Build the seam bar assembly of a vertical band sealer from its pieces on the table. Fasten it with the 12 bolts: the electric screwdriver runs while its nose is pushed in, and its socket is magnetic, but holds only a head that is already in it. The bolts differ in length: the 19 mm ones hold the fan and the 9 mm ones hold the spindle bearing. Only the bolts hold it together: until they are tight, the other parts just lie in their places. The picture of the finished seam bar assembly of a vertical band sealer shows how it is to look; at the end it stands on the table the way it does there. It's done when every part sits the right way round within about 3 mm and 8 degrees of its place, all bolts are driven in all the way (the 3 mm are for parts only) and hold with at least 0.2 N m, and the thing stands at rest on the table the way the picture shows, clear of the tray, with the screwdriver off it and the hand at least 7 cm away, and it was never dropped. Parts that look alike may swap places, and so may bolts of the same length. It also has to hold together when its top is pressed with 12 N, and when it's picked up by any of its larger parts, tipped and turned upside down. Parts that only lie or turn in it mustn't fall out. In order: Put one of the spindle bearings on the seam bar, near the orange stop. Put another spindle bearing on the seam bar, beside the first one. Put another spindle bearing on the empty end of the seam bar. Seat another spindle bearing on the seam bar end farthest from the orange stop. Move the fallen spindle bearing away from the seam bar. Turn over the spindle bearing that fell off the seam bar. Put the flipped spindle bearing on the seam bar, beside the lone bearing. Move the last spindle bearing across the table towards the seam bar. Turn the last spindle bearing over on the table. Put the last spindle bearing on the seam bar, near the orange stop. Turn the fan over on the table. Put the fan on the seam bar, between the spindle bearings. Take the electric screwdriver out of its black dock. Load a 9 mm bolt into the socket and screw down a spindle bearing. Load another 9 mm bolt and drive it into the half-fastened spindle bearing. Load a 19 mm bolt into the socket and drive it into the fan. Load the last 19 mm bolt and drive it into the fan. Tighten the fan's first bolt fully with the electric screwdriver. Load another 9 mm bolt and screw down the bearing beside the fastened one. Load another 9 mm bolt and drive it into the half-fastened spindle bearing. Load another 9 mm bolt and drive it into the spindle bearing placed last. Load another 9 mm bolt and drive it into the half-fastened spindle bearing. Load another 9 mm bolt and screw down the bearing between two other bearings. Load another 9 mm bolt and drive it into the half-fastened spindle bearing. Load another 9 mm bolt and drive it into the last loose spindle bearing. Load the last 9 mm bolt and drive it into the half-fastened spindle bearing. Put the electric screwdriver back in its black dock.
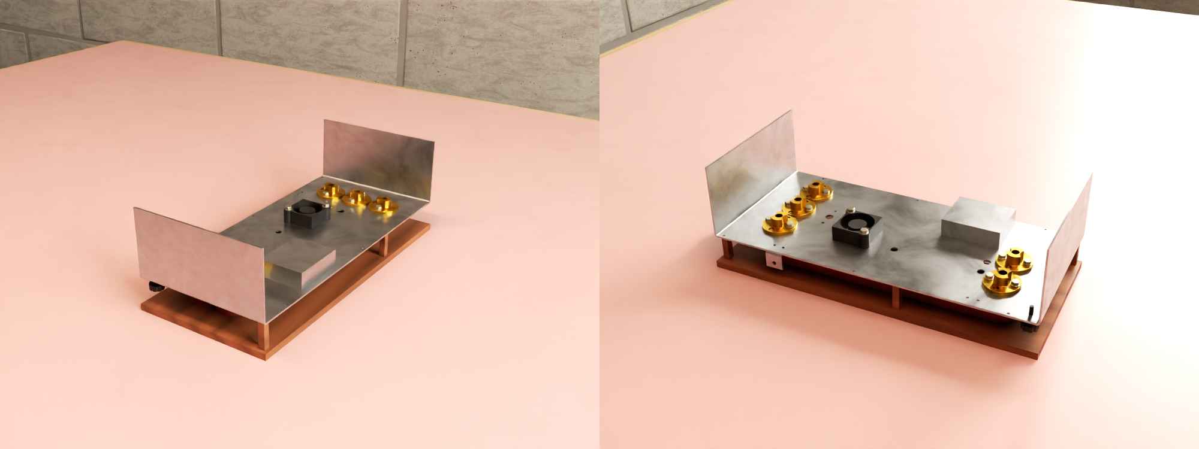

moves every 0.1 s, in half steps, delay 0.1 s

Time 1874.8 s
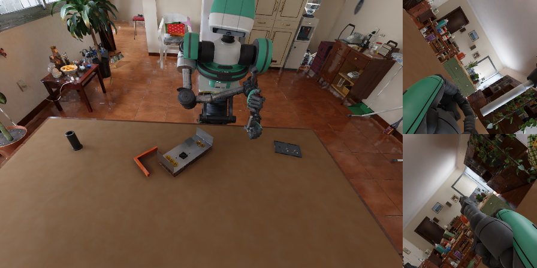C542 R586606416564491424423489437000t567594580i522537569m505532558r489530555l472536568e495639467 L575656427418480446444506582000t517460606i519448608m506456570r490459563l478460557e605662556

Lt501497499i501503498
L499498502503498502500t501495498i501505497m500500498r500500498l501500498
L499496502506496502500m500500497r500500497
L499494502504498501500m500500497l501499498
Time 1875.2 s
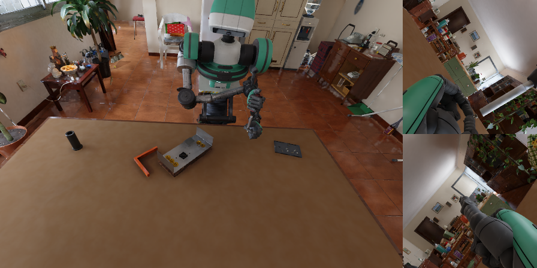C542 R586606416564491423423489437000t567594580i522537569m505532558r489530555l472536568e495639467 L575655427419480445443505582000t518460606i519448608m506456569r490459562l479460556e605662557

L500494500m500500497r500499497l500499498
L500494500m500500497l500500498
L500494500m500500497r500499497l500500498
L499494502l500499498
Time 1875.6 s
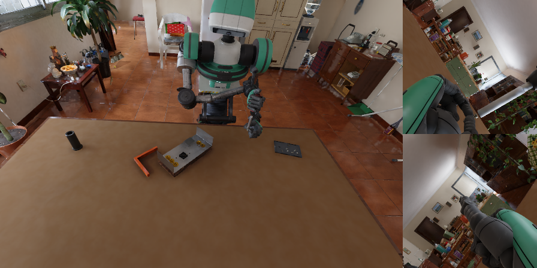C542 R586606416564491424423489437000t567594580i522537569m505532558r489530555l472536568e495639467 L575654427419481444443504582000t517460606i519448608m506456565r490458558l479460553e607661557

L499494502m500499498r500499498
Ll500499499
L500498500500496500500
L498498499500490500500
